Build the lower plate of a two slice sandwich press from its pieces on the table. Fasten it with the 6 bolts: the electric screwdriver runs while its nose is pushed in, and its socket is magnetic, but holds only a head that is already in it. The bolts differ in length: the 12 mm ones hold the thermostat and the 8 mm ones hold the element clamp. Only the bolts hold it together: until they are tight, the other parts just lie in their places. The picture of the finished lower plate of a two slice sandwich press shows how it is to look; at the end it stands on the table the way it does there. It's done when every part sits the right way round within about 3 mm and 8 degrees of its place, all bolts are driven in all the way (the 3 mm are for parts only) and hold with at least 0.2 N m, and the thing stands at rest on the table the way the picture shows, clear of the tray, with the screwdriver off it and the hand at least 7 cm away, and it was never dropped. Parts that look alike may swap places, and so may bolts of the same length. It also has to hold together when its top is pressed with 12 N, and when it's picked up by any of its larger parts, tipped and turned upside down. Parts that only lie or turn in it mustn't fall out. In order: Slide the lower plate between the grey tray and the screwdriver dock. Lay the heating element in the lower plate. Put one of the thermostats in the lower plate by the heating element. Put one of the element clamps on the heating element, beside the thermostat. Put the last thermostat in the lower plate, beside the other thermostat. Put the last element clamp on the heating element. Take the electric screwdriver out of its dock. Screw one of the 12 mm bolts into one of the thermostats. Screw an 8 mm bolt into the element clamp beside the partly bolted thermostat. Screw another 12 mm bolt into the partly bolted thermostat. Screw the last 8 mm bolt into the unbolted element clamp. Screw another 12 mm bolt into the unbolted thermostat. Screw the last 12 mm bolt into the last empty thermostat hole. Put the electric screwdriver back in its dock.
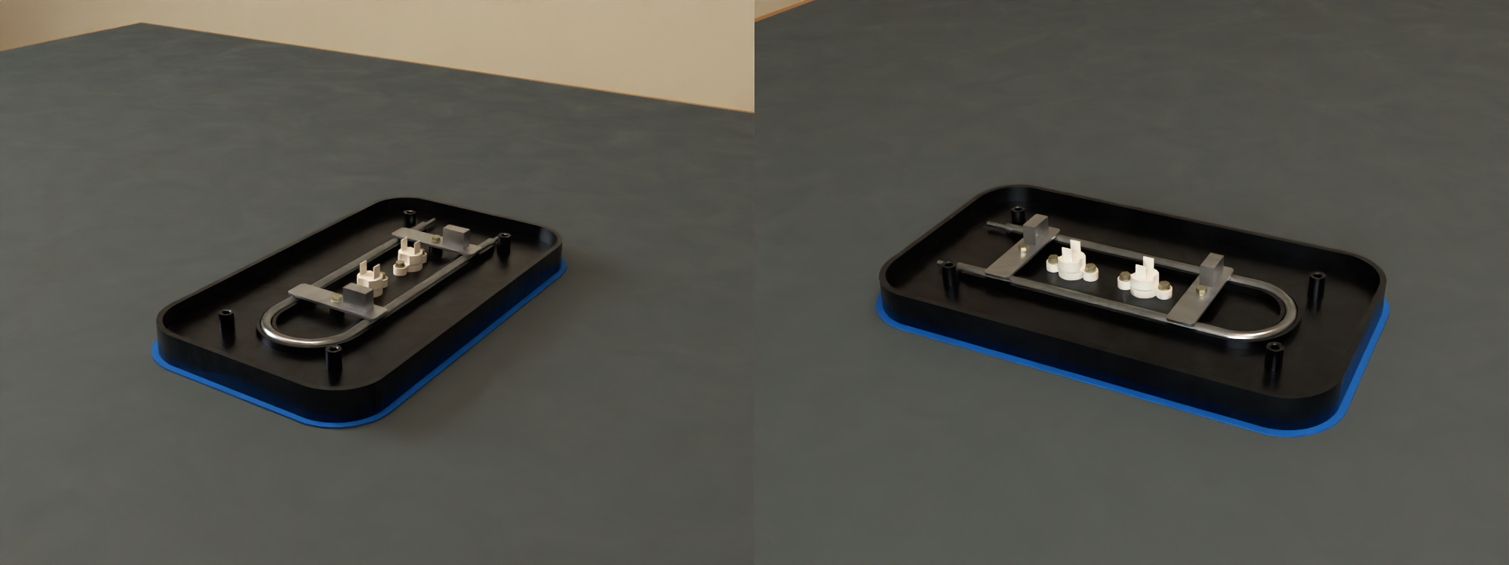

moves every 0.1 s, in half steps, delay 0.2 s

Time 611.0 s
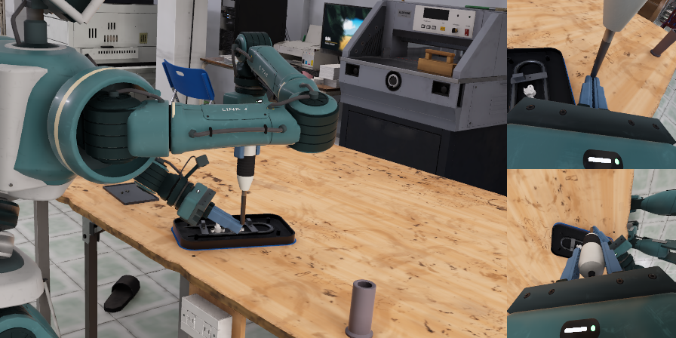C516 R502592589500600501432500427037e526558521 L502633590589544486485500401001e402604653

Re499510504
hold
hold
hold
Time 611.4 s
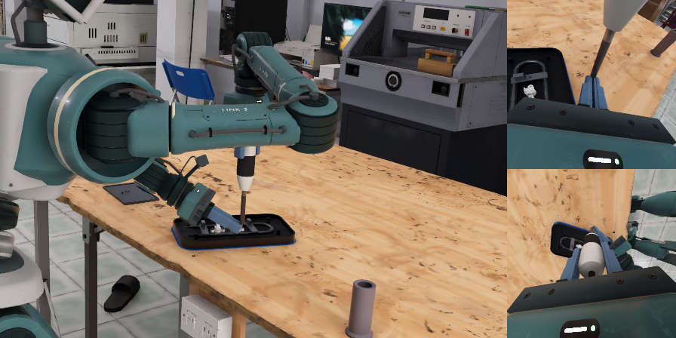C516 R503592589499600501432500426037e526559521 L502633590589544486485500401001e402604653

hold
hold
hold
hold
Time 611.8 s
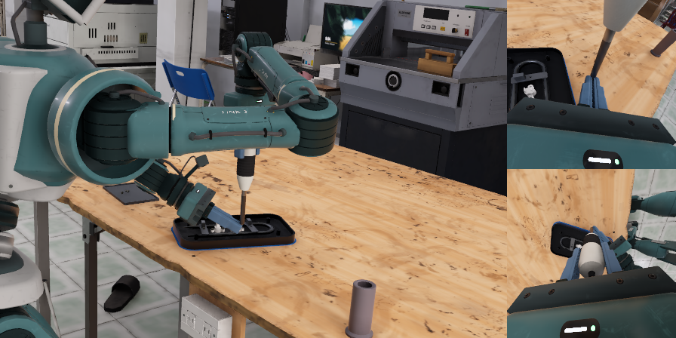C516 R503592589499600501432500426037e526559521 L502633590589544486485500401001e402604654

hold
hold
hold
hold
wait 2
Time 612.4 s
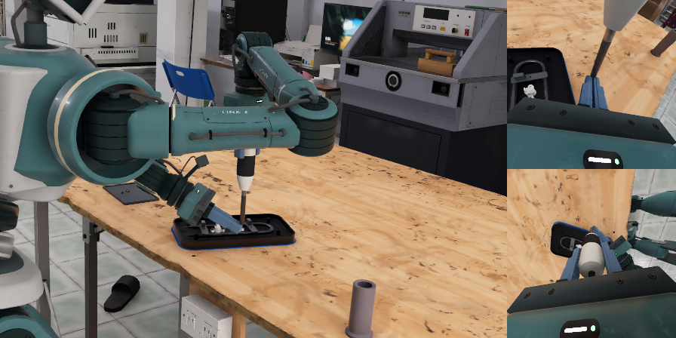C516 R503592589499600501432500426037e526559521 L502633590589544486485500401001e402604654

hold
hold
hold
hold
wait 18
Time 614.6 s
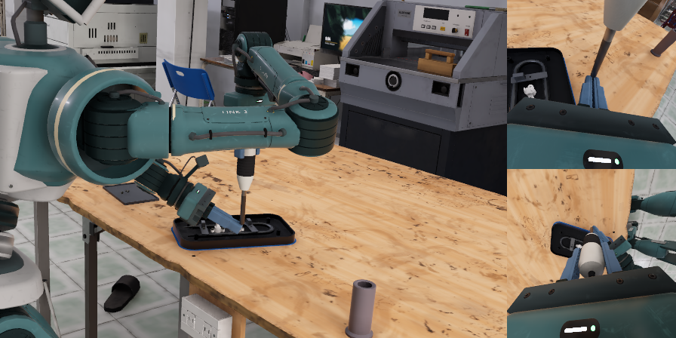C516 R503592589499600501432500426037e526559521 L502633590589544486485500401001e402604653

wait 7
L500502500500500500507
hold
L500500500
hold
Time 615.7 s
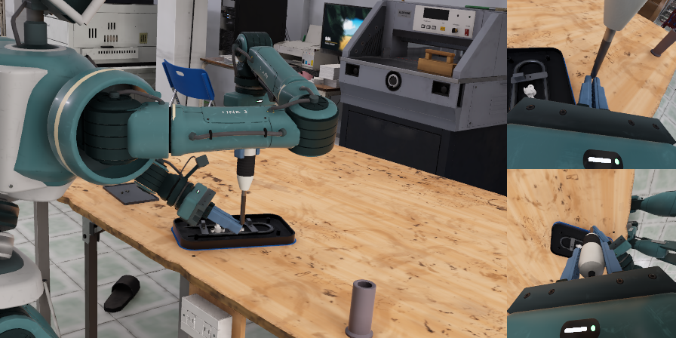C516 R502592589499600501432500426037e526559521 L502634590589544486485500401007e402604653

hold
R500488500
R500480500e500478500
R497476501 Le501498498
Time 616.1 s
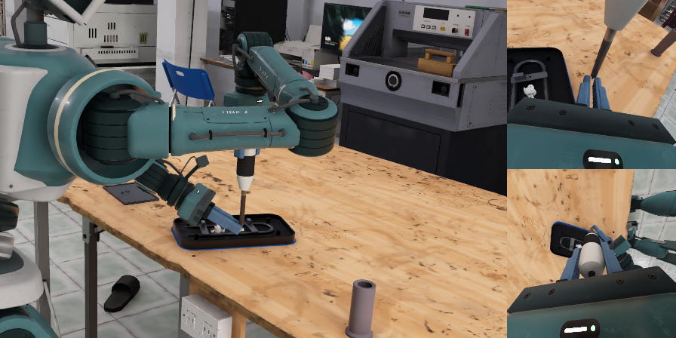C516 R502592589499600501432500426037e526559521 L502634590589544486485500401007e402604653

R498480499e498474496
hold
R502490501
hold
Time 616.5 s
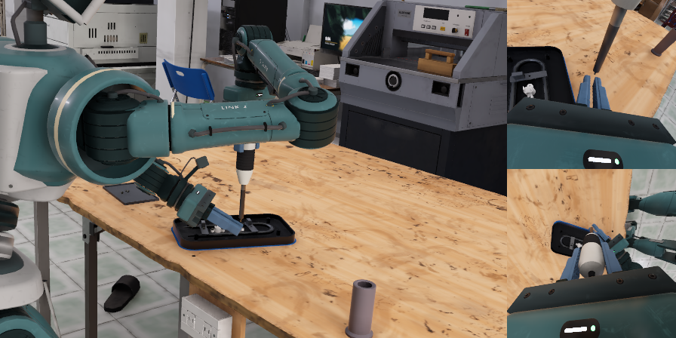C516 R502588589499600501432500426037e526556521 L502634590589544486485500401007e402604653

R500498500
hold
hold
hold
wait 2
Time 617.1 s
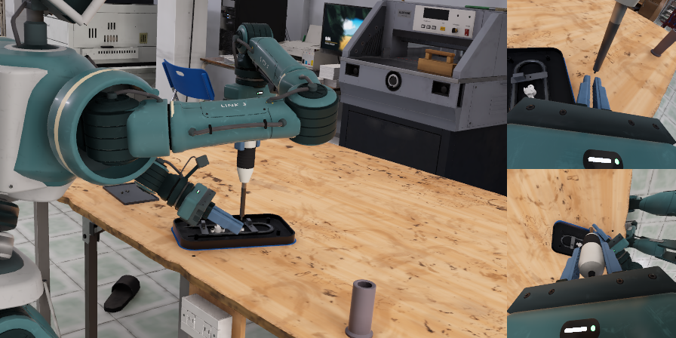C516 R502588589499600501432500426037e526555521 L502634590589544486485500401007e402604654

hold
hold
hold
hold
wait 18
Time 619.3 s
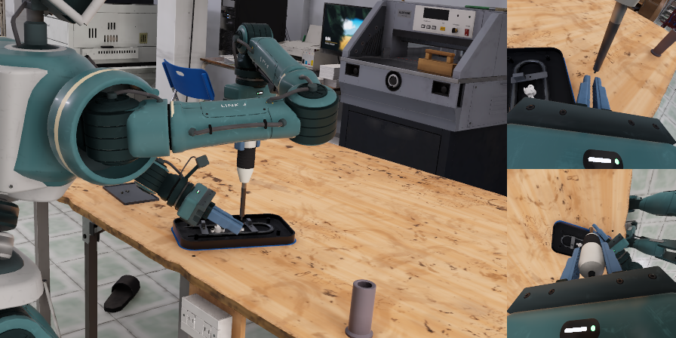C516 R502588589499600501432500426037e526555521 L502634590589544486485500401007e402604654

hold
hold
hold
hold
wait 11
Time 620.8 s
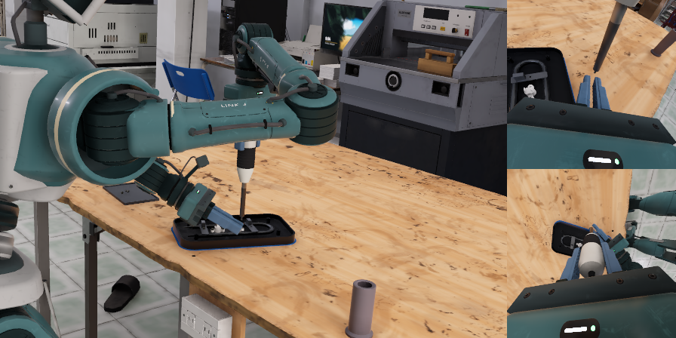C516 R502588589499600501432500426037e526555521 L502634590589544486485500401007e402604654

hold
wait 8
L494498501499500502504
L478490505496498502504
L461484512488492504503
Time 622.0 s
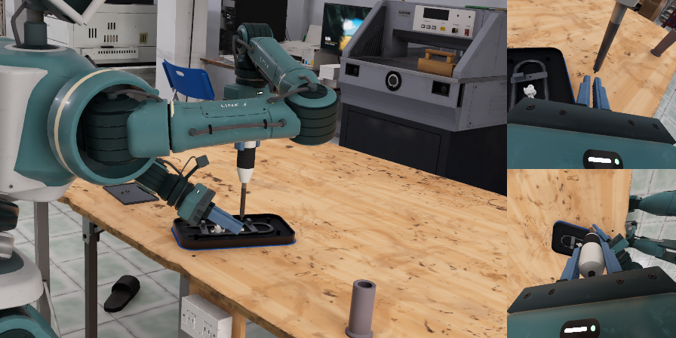C516 R502588589499600501432500426037e526555521 L502634590589544486485500401007e402604654

L454488527468478512497
R501498506 L455496540450464522500
R505502525e495484518 L458502546440456525500
R510508550e490476537 L460504546439454527500
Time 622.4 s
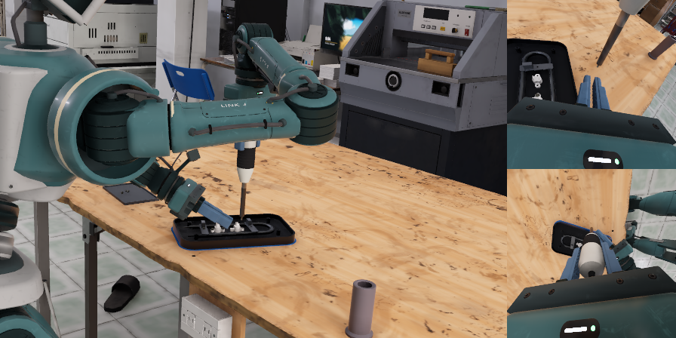C516 R502588589499600501432500426037e526555521 L495631593588547488492488401006e396604656

R514514576 L461506549437450526500
R517520590 L461504549439448524500
R520520597 L463504550441448524500
R519520591 L462502547444446523500
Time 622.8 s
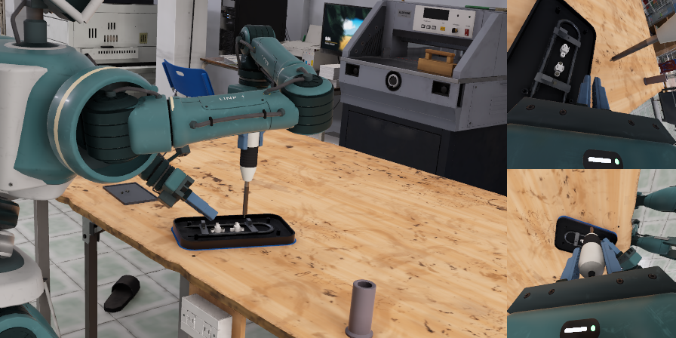C516 R504590598499600501432500426037e524552528 L486632603581558493529449419006e386606657

R513526571 L462502547445442521500
R508530546 L461500549448440521500
R505528522 L461502549449438519500
R500522507500500500500 L460502546452436519500
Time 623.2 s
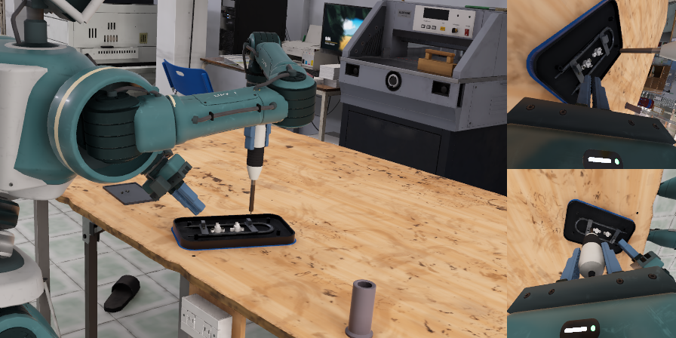C516 R508595617499600500432499426037e518553543 L478633613573569497563431464006e377607657

R500516500 L460502546452436519500
R500510500 L461500549455434518500
L460502550457430517500
L459502547460428514500
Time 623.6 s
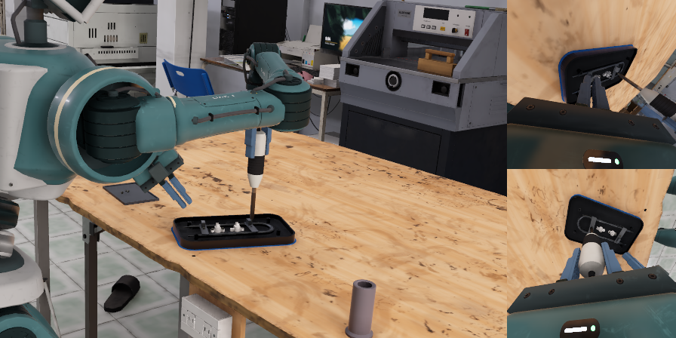C516 R509600620499600501432500426037e517556545 L470633623563578501576439521006e371608656

L460502546462428514500
L460502546465428513500
L461502549468426512500
L459502547469424511500
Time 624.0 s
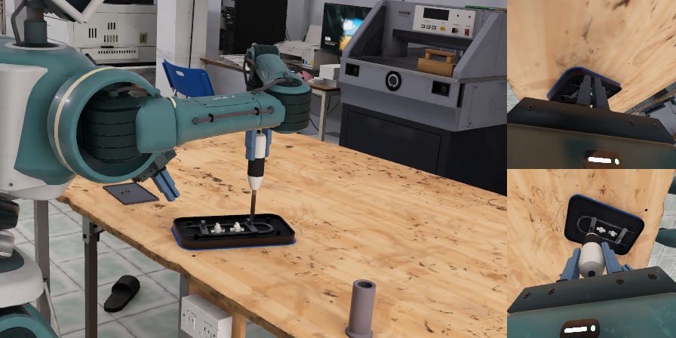C516 R509601620499600501432500426037e517556545 L461633633552585506557460572006e366609655

L459500547472422510500
L460500546475422510500
L460500546476422511500
L460500546480420508500
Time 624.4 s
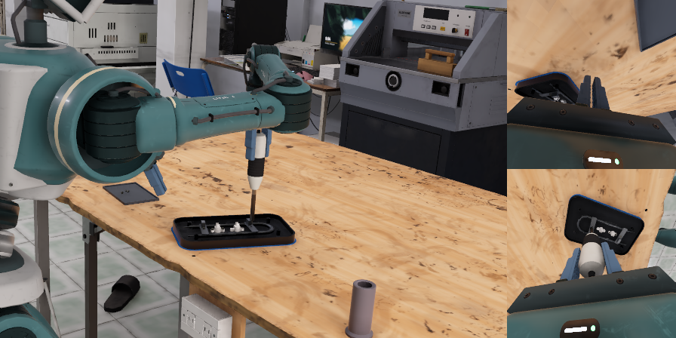C516 R509601620499600501432500426037e517556545 L452634643540591511511483598006e362609654

L460500546483418508500e496502499
L459500545485418505500e490484512
L459498547488418504500e481458528
L458498549489418505500e480450530
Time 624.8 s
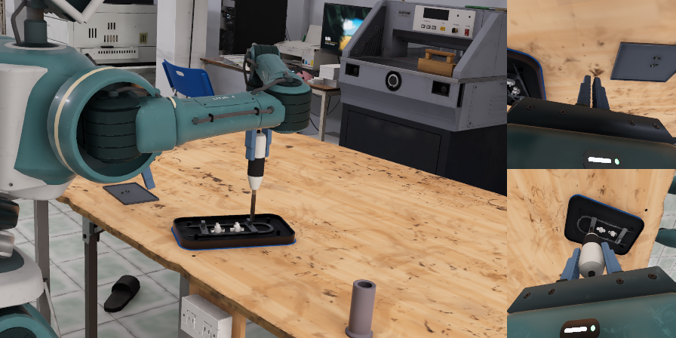C516 R509601620499600501432500426037e517556545 L444634652526595516455497589006e362611653

L458498549492418504500e482452527
R498498499 L458498549496418502500e484458521
L460498550501416503500e486462517
L461498549502416501500e490464515
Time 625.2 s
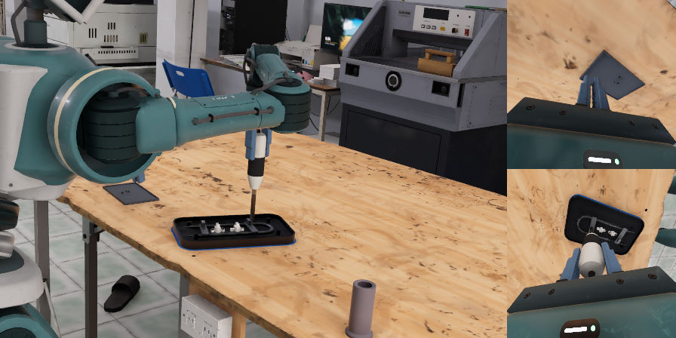C516 R509601620499600501432500426037e517557545 L435633662512597520413501549006e358602659

L460498546504418501500e491468513
L461502541504424501500e491472511
L469518532504440501500e491480506
L479532522504460501500
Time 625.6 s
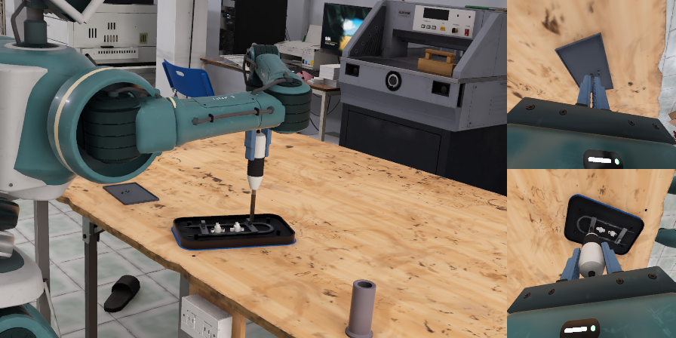C516 R509601619499600501432500426037e517557545 L427633672497597524400500491006e355594662

L489534509503480499500
L496528502
L498520499500498500500
L498512499
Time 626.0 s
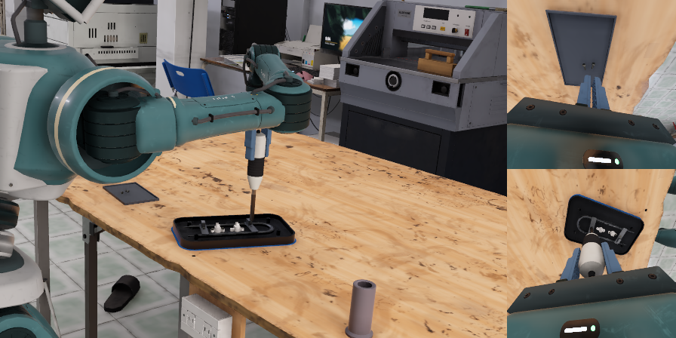C516 R509601619499600501432500426037e517556545 L422638677489596525409500460006e353592662

L500506500
hold
hold
hold
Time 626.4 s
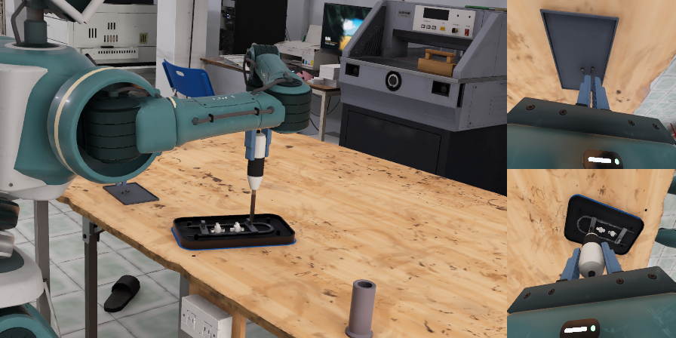C516 R509601619499600501432500426037e517556545 L422641677489596525409500459006e353593662

hold
hold
hold
hold
hold
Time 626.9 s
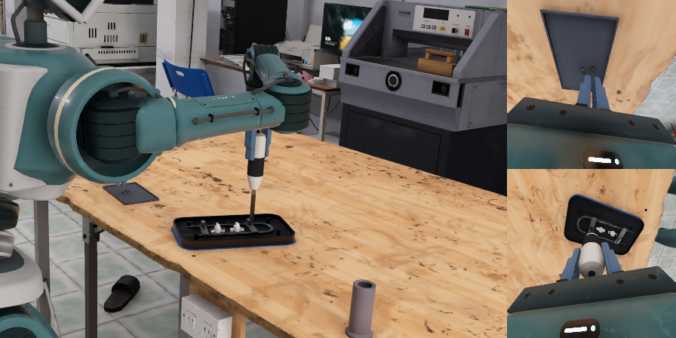C516 R509601619499600501432500426037e517556545 L422641677489596525409500459006e353593662

hold
hold
hold
hold
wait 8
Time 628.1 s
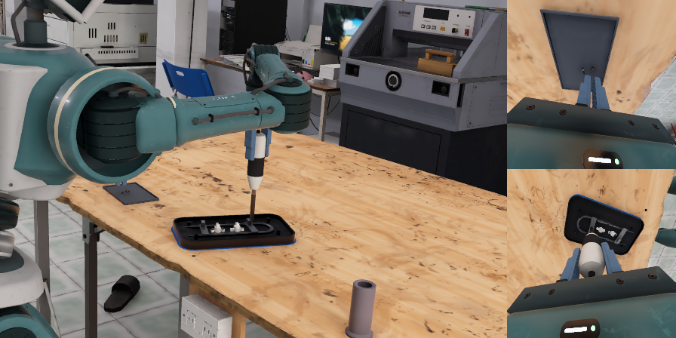C516 R509601619499600501432500426037e517556545 L422641677489596525409500459006e353593662

hold
hold
hold
hold
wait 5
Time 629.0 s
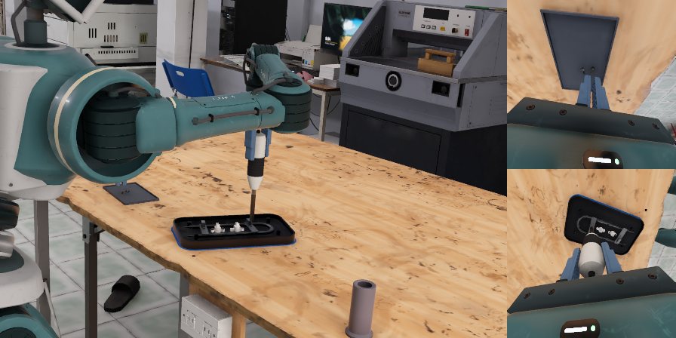C516 R509601619499600501432500426037e517556545 L422641677489596525409500459006e353593662

hold
hold
hold
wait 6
L500504500
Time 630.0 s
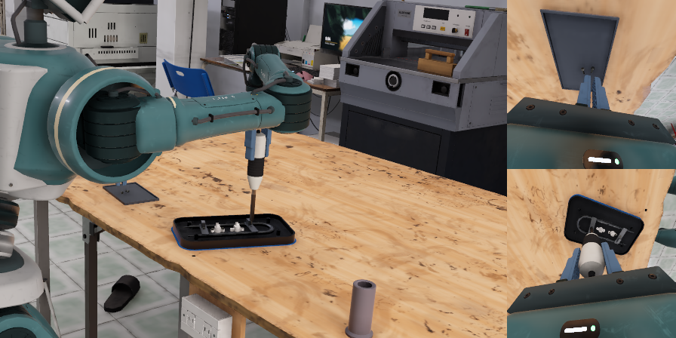C516 R509601619499600501432500426037e517556545 L422641677489596525409500459006e353593662

L500508500
L500510500
L499510502
L499510502
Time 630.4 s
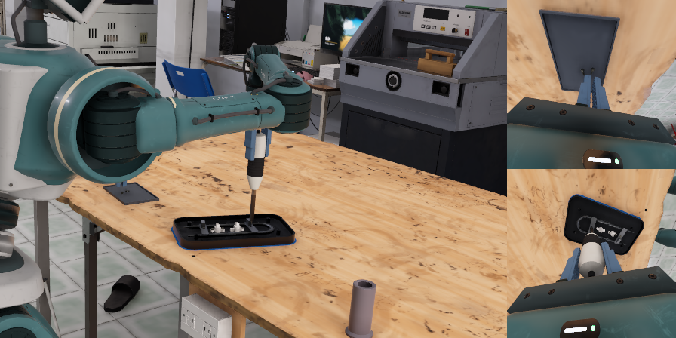C516 R509601619499600501432500426037e517556545 L422642678489596525409500459006e353594662

L500510500
L500510500
L500510500
L500508500
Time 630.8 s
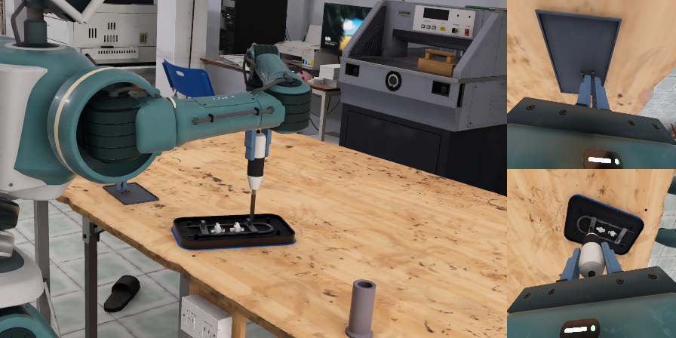C516 R509601619499600501432500426037e517556545 L422645678489596525409500459006e353594661

L500508500
L500506500
L501506498
L501506498
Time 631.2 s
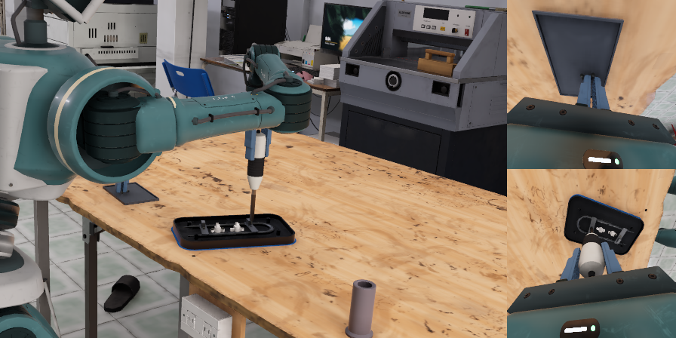C516 R509601619499600501432500426037e517556545 L422646678489596525409500459006e353595661

L500506500
L500500500
hold
hold
hold
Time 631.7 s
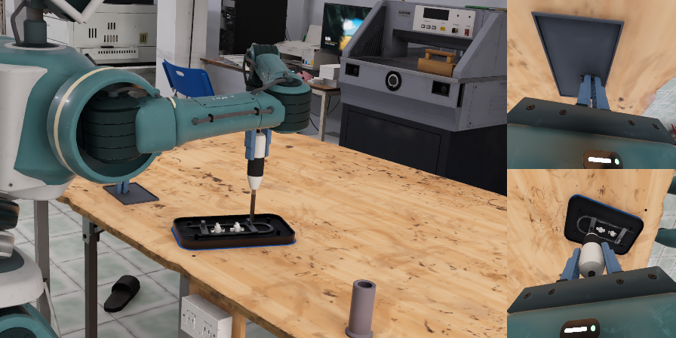C516 R509601619499600501432500426037e517556545 L422647678489596525409500459006e353595661

hold
hold
L500500500500500500497
hold
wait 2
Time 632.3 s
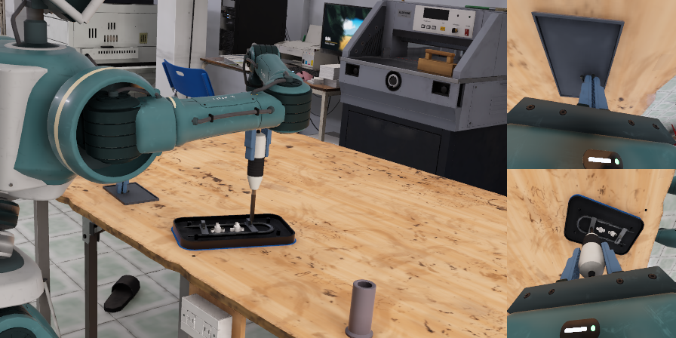C516 R509601619499600501432500426037e517556545 L422647678489596525409500459002e353595661

hold
hold
hold
hold
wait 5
